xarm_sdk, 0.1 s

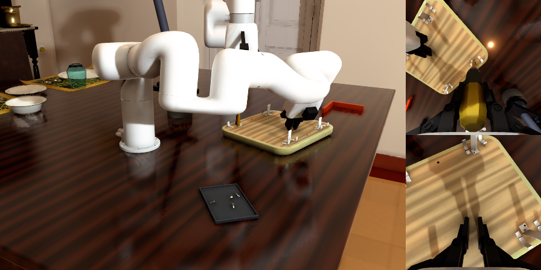R 457 -41 56, -40 40 -82, 70 71 0, 14. L 286 -86 212, 1 -1 -100, -88 -48 -1, 31. Camera 766 -1201 454, -45 82 -35, 88 48 0
right.set_servo_cartesian([456.7, -40.9, 56.0, -180.0, -34.6, 135.2])
right.set_gripper_position(135)
left.set_servo_cartesian([285.7, -85.6, 212.2, -179.7, -0.5, -61.1])
left.set_gripper_position(300)

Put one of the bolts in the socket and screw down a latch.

right.set_servo_cartesian([456.6, -41.0, 52.0, -179.9, -34.6, 135.1])
right.set_gripper_position(134)
left.set_servo_cartesian([285.2, -84.7, 209.2, -179.7, -0.5, -60.1])
left.set_gripper_position(0)
